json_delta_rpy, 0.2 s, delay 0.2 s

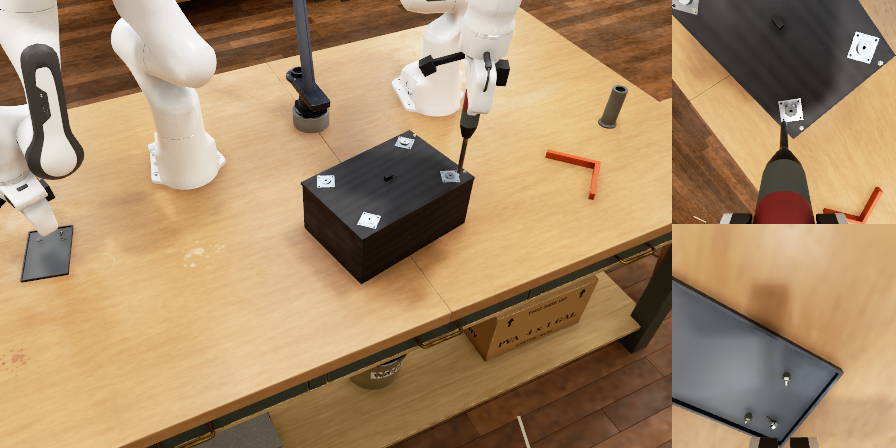R 156 -714 60, -2 5 -100, -95 -31 0, 7. L 500 124 341, -1 -2 -100, -86 51 0, 35. Camera 1279 -528 998, -64 30 -71, 43 91 0

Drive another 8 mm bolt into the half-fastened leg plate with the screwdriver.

{"right": {"position": {"x": -0.4, "y": -2.5, "z": -19.3}, "rotation": {"roll": 0.0, "pitch": 0.0, "yaw": 0.6}, "grip": 0.10}, "left": {"grip": 0.00}}
